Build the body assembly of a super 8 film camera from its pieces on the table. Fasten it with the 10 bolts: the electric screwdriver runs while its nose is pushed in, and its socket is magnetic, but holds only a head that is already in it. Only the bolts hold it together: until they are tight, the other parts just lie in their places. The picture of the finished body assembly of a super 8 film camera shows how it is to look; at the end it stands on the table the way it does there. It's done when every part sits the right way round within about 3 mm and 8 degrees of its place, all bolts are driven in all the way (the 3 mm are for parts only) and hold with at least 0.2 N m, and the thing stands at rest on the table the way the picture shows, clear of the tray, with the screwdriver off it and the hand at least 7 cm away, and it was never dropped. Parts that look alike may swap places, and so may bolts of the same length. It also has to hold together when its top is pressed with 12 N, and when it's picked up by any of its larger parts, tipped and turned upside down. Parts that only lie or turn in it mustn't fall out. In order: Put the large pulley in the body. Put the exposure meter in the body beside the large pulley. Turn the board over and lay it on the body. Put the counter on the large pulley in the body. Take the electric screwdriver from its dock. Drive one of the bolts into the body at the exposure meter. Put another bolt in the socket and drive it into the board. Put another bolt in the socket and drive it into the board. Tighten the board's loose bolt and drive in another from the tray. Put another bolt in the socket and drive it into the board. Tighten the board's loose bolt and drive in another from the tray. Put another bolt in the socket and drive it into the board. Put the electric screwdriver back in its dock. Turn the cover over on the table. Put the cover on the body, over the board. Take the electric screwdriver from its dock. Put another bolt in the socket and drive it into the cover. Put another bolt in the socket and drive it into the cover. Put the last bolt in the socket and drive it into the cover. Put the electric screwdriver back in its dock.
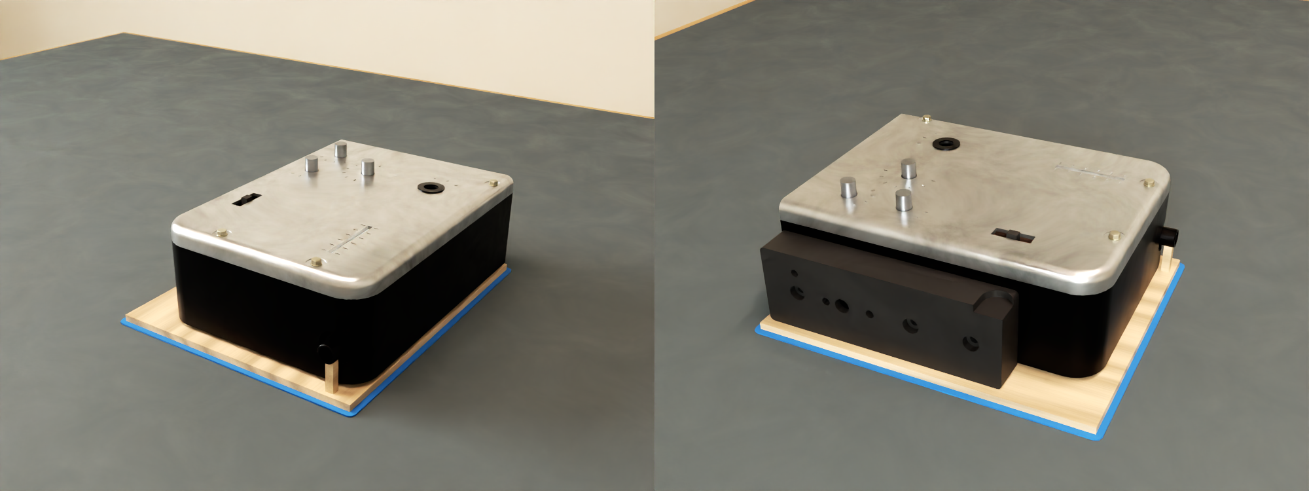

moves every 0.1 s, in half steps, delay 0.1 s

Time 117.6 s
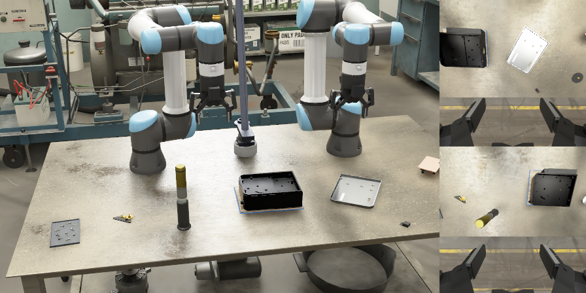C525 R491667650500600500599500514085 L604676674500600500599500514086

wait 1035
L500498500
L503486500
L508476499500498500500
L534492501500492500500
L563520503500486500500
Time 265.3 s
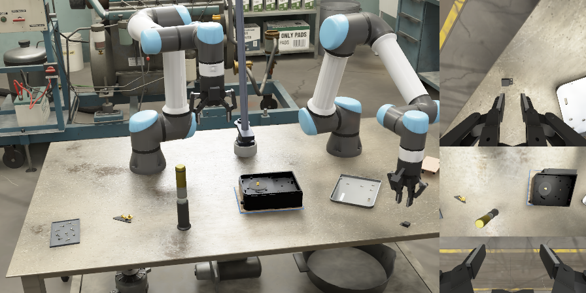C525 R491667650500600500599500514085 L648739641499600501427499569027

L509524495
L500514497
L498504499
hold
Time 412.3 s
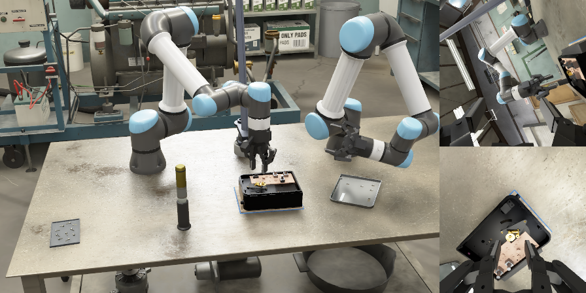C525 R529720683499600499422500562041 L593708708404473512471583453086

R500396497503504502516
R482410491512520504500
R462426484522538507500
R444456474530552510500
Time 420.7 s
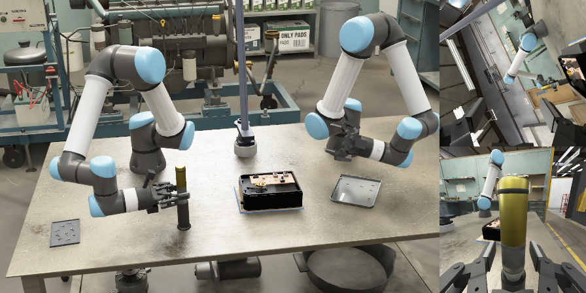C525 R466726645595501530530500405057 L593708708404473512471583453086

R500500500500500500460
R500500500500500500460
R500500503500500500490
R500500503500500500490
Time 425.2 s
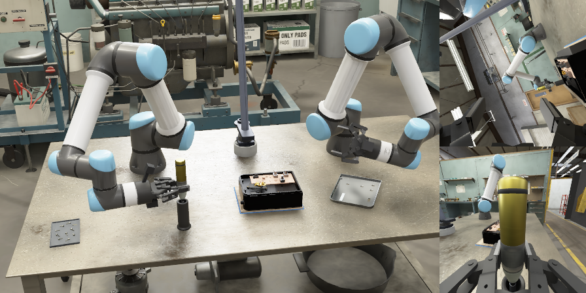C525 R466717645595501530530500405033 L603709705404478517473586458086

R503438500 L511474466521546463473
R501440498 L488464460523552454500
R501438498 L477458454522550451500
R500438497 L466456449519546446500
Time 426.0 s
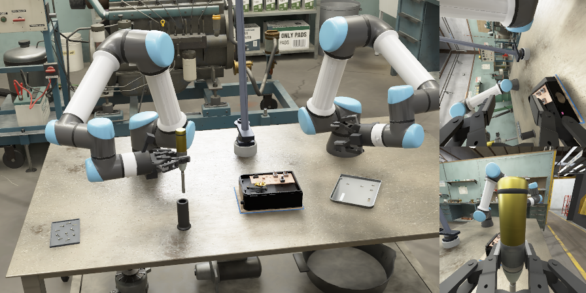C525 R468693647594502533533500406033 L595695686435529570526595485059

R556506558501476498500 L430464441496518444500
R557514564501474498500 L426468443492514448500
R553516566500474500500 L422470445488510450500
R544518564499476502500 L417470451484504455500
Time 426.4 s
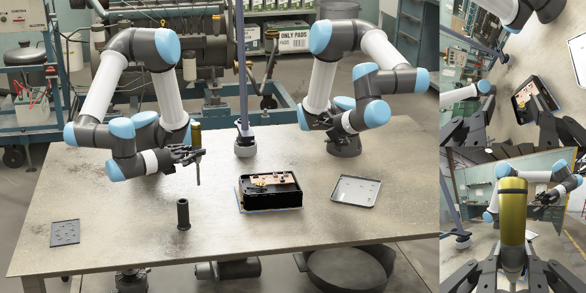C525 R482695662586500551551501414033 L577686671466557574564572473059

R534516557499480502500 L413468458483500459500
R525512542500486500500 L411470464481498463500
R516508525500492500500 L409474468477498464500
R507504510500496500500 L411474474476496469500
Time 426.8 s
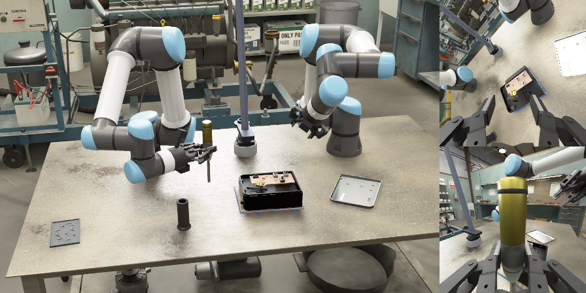C525 R488698671580501561561501420033 L559680663485575564582546465059

R502502504 L411474482476492472500
L407474489474490478500
L402476493473490482500
R500498500 L401474497472488484500
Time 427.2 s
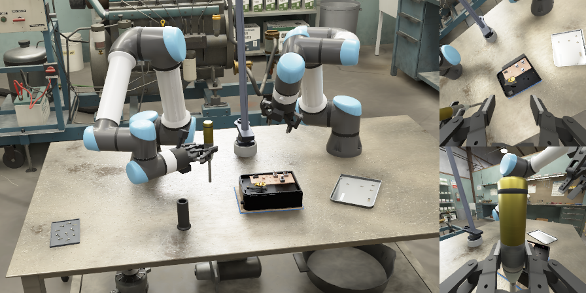C525 R488699672579501561561501421033 L541675660496586550590525464059

L406474501472488484500
L404474507473488486500
L402476513473486492500
L404478520472484496500
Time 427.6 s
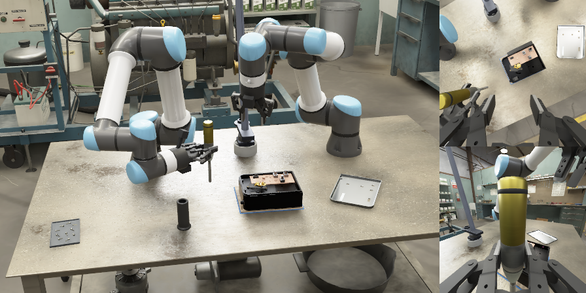C525 R488698672579501561561501421033 L520669661503595531595508469059

L406478526473484499500
L408478530474484500500
L412480533476484502500
L418486531476486502500
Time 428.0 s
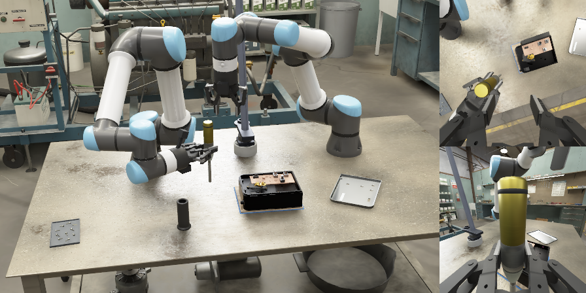C525 R488698672579501561561501421033 L500664666501599513598501480059

L430492522479488501500
L457506513486492502500
L482520507
L497518500
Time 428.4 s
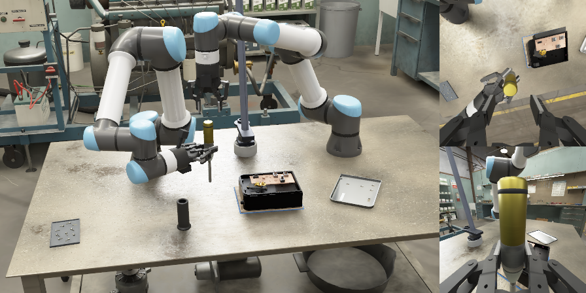C525 R488698672579501561561501421033 L488665671500600500599500487059

hold
L502498501
hold
hold
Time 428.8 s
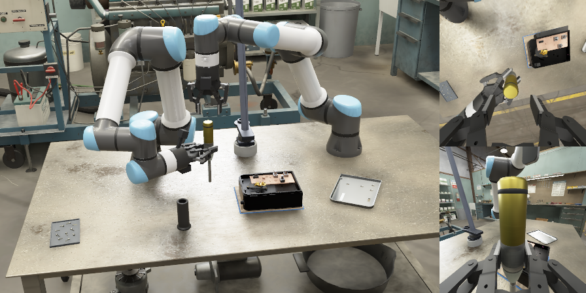C525 R488698672579501561561501421033 L488666671500600500599500487059

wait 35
L498508499
L495524496
L494546498
L497564500
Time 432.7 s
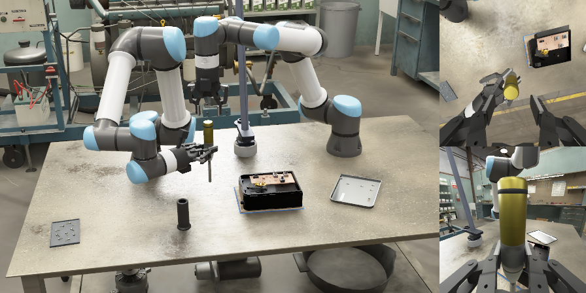C525 R488698672579501561561501421033 L487669670500600500599500487059

L499570502
L499568502
L497552500
L497536500
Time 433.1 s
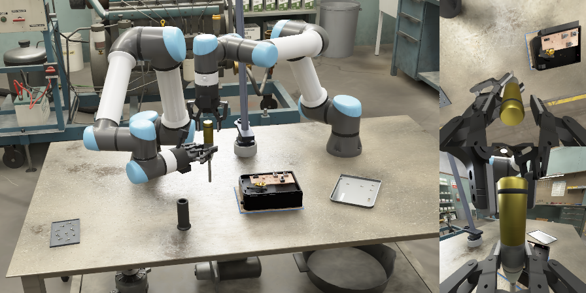C525 R488698672579501561561501421033 L487683671500600500599500487059

L500518500
L500506500
hold
hold
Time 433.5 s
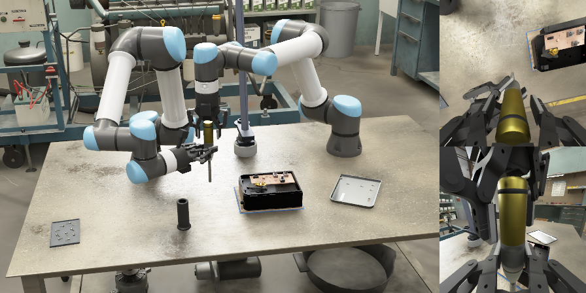C525 R488698672579501561561501421033 L486688671500600500599500487059

L500500500500500500460
L500500500500500500460
L500500500500500500460
R500500500500500500500 L500500500500500500490
L500500500500500500490
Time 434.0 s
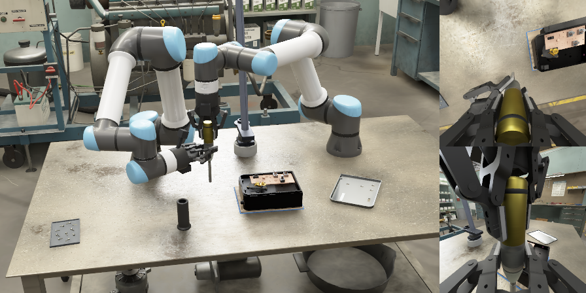C525 R488699672579501561561500421033 L486688671500600500599500487038

L500500500500500500490
R500498500
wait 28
R500498500500500500523
R500500500
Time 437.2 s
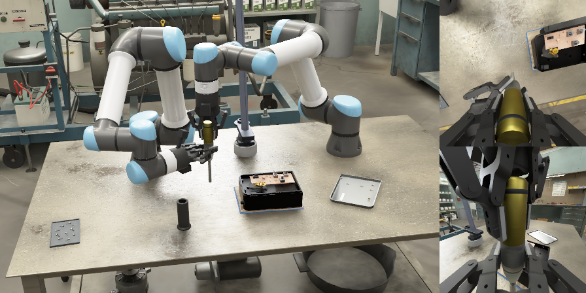C525 R488699672579501562562500421033 L486688671500600500599500487038

hold
hold
hold
R495500494
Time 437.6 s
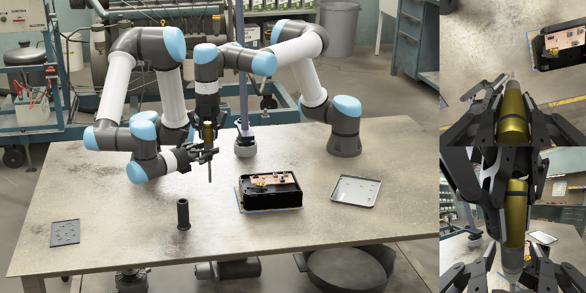C525 R488699672579501562562500421056 L486688671500600500599500487038

R484500485
R470500474
R457498464
R451498459
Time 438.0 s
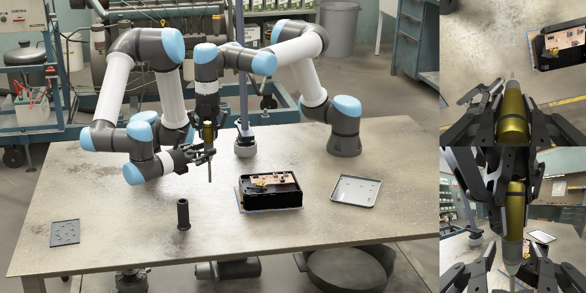C525 R485698669579501561561500421056 L486688671500600500599500487038

R454498462
R462500471
R473500482
R486500492
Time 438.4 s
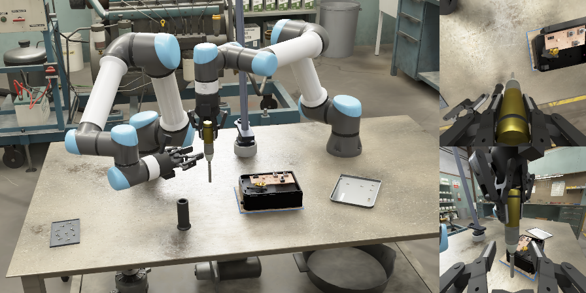C525 R474698660579501561561500421056 L486688671500600500599500487038

hold
hold
hold
hold
R500500500
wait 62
R492496501498500503500
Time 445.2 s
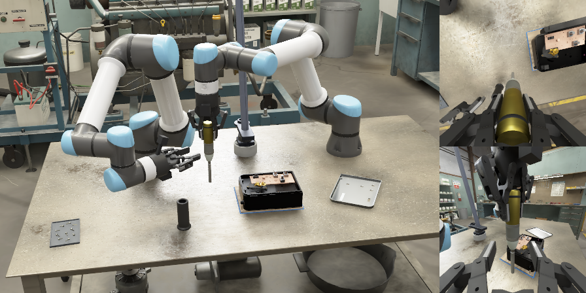C525 R473698660579501561561500421056 L486688671500600500599500487038

R482492501494500508500
R459510501489496517500
R433534502485494526500
R420546499482496534500
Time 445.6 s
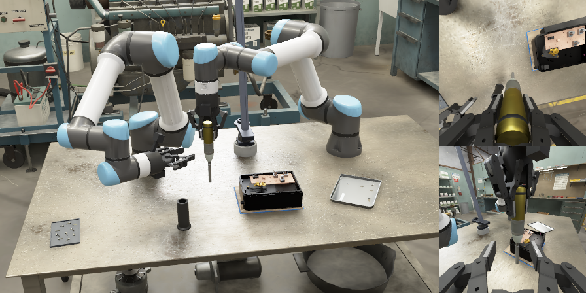C525 R464701660577514563563502422056 L486688671500600500599500487038

R415550495479496537460
R412550493479498540460
R409548490481500541460
R411544484483502542482
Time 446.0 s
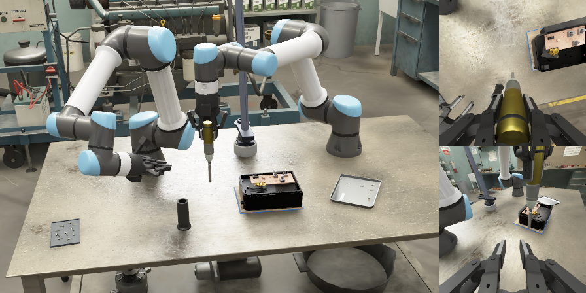C525 R445711658568543559562509422016 L486688671500600500599500487038

R410542479483504542500
R413540478483508542500
R418540482483510542500
R418540482483512542500
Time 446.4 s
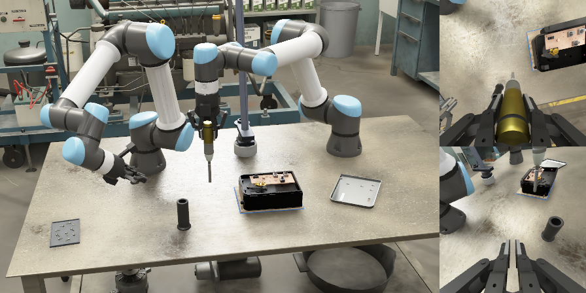C525 R428719655557565551554516418008 L486688671500600500599500487038

R413538481484514541500
R409536480485514542500
R409534483485516542500
R411534484484518541500
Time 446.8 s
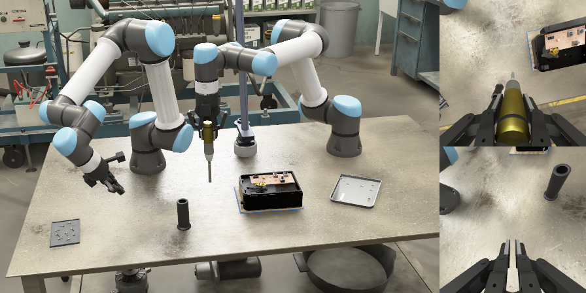C525 R407728650537586536537522410008 L486688671500600500599500487038

R407534486484520541500
R409532488485522539500
R407530489484522538500
R411532492484524538500
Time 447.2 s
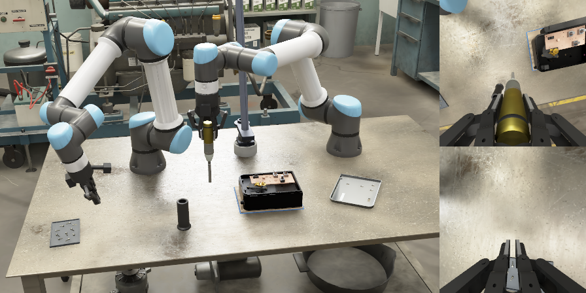C525 R386735648517596522516519403008 L486688671500600500599500487038

R414534494482526539500
R410536496482526539500
R408534498482528539500
R416534501483526535500
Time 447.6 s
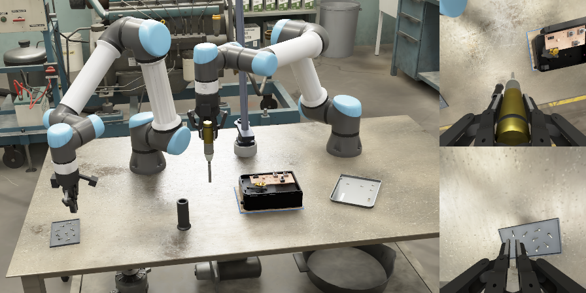C525 R367742647493599509492508401008 L486688671500600500599500487038

R431530505487520530500
R456526504493512520500
R482526504495506509500
R494516501
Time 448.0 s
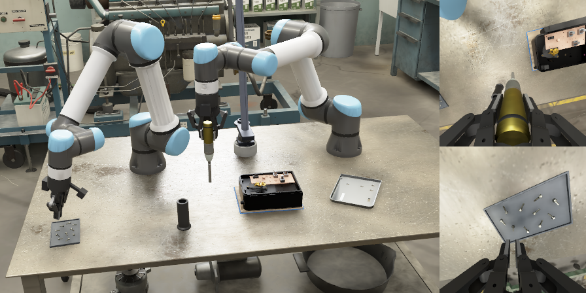C525 R356748648480598504481500402008 L486688671500600500599500487038

hold
hold
hold
hold
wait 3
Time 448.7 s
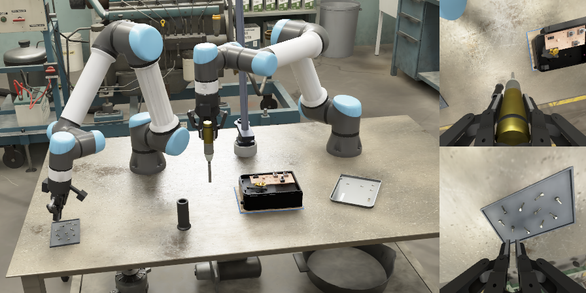C525 R356749648479598504481500402008 L486688671500600500599500487038

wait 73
R500502500
R503508500500498500500
R507516498500496500500
R505522496500496500500
R502524497
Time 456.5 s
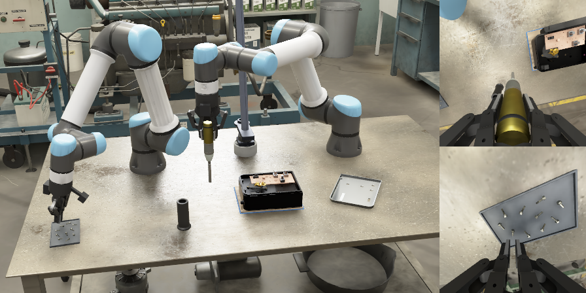C525 R357752647479598503483500401008 L486688671500600500599500487038

R500520500500498500500
R500512500
R500506500
hold
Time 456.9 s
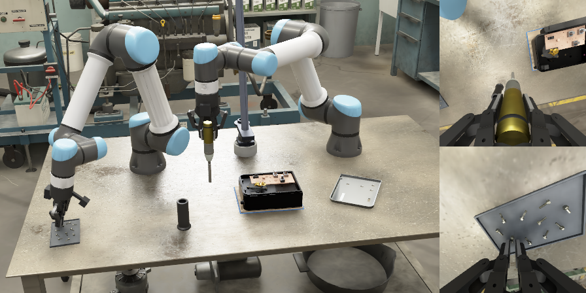C525 R357755647479598503484500401008 L486688671500600500599500487038

hold
R499500502500500500492
hold
hold
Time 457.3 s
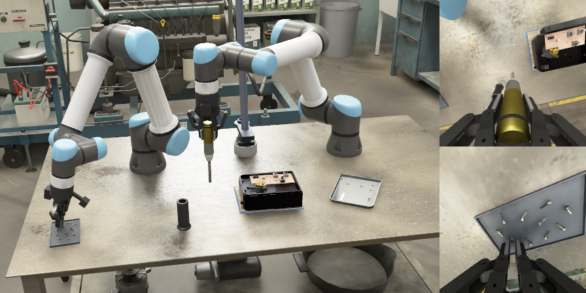C525 R357755647479598503484500401002 L486688671500600500599500487038

hold
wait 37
R500490500
R500474500
R521468506502498491500 L503500500498498506500
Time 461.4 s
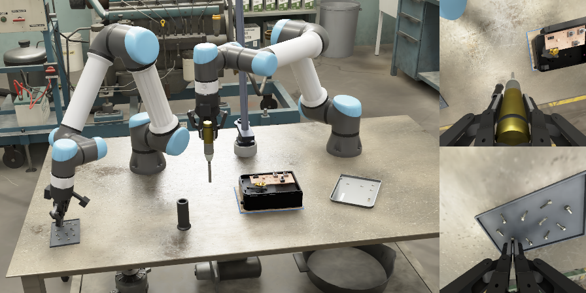C525 R357754647479598503484500401002 L486688671500600500599500487038

R555474517503492480500 L504506498495498514500
R579482525506488469500 L510514500489496524500
R591488530508486463500 L518522503484494538500
R596494533508486460500 L528524516479494547500
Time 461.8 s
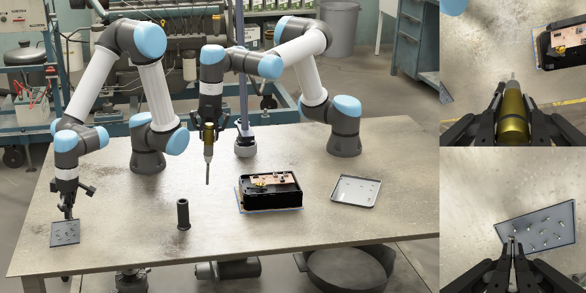C525 R370749651494600505491505401002 L488691670487599494599513489038

R597498534506486459500 L539526535476494547500
R599500536506486459500 L548524555476496544500
R600500534508486460500 L555522570478498541500
R602498535508486460500 L557520580480500535500
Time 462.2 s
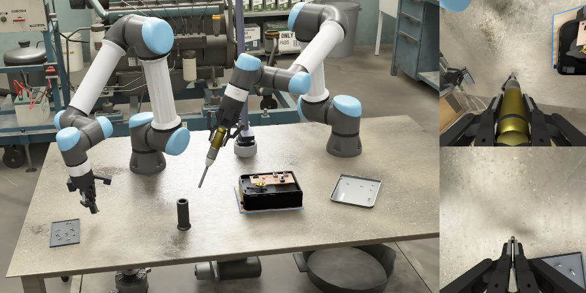C525 R391748659522597510504510401002 L496697679454586477589544488038

R597492534506486459500 L556522578481502528500
R597490534506486459500 L553520579483504525500
R596494533508486460500 L549516581486504522500
R596496533509484459500 L541512577485504519500
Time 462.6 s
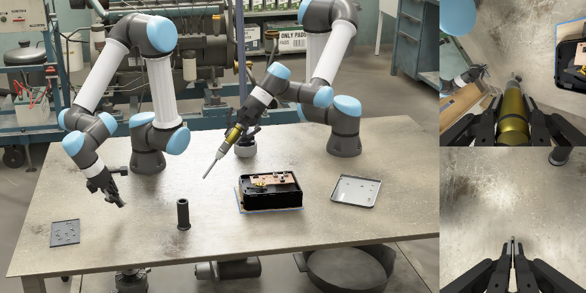C525 R413747666546587518517511402002 L509701696437570466577560479038

R594498535507484458500 L533512568488504516500
R596496533507486458500 L524510551491502511500
R598494530508486460500 L517506533494502508500
R601494530508486460500 L509502517
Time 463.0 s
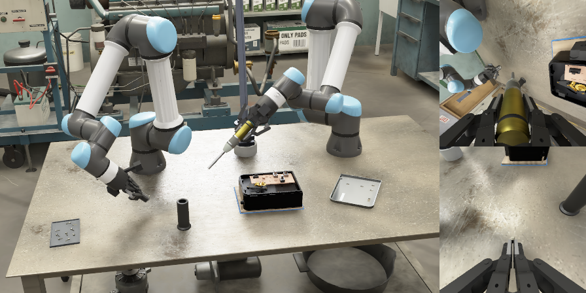C525 R433746673566569529532509406002 L516703710429559461570566472038

R604494529506486459500
R601496533506488462500
R594498535504490468500
R584496535504492475500
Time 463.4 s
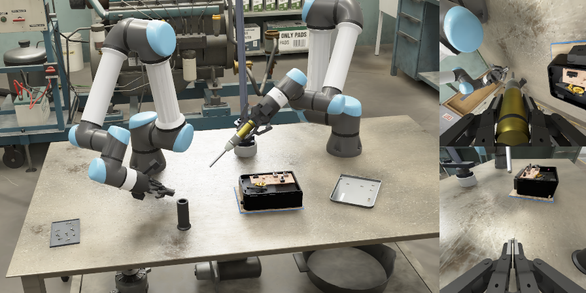C525 R455745680578548540543503410002 L516703711428558462569566471038

R571494532504496485500
R553494526502498491500
R537496518
R520498510
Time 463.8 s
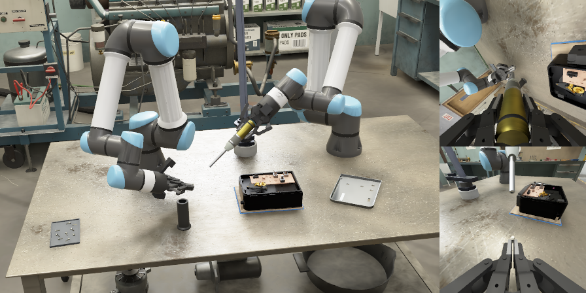C525 R469744686581539543547500412002 L516703711428558462569566471037

hold
R502500501
hold
hold
hold
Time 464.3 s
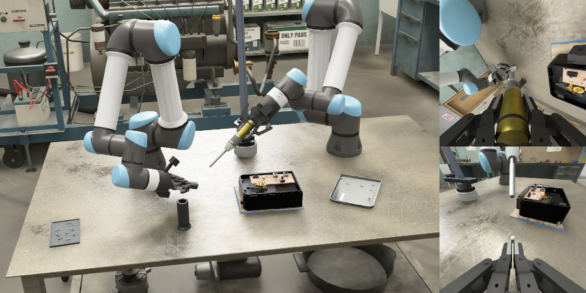C525 R471744687582539543547500412002 L516703711428558462569566471037

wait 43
L490494493504500495500
L475490483507500488500
L452480473513500477500
L433472466518500466500
